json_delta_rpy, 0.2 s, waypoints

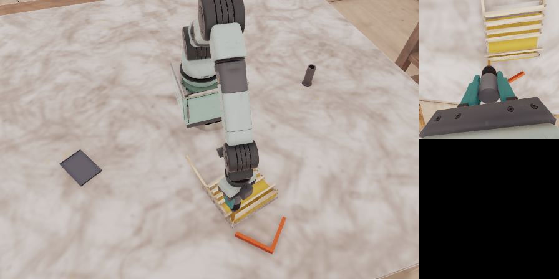R 515 -79 191, -1 1 -100, -35 93 2, 36. Camera 901 -280 1010, -59 19 -78, 30 95 0

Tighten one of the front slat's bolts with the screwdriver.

{"arm": {"position": {"x": -0.8, "y": 1.4, "z": 3.0}, "rotation": {"roll": -0.6, "pitch": -0.6, "yaw": -0.4}, "grip": 0.00}}
